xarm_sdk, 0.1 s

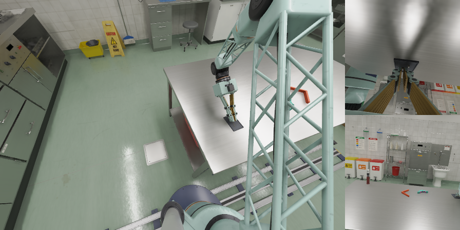R 598 196 34, -44 -69 -57, 84 -54 0, 6. Base. Head 38 56. Camera 37 254 666, 44 35 -83, 62 -79 0
arm.set_servo_cartesian([597.7, 195.9, 34.4, 179.9, 55.0, 57.4])
arm.set_gripper_position(27)
base.move(0.0, 0.0, 0.0)
head.move(38.1, 55.8)

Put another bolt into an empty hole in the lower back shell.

arm.set_servo_cartesian([602.2, 191.7, 59.3, 180.5, 51.4, 58.5])
arm.set_gripper_position(0)
base.move(-0.1, 0.1, 0.0)
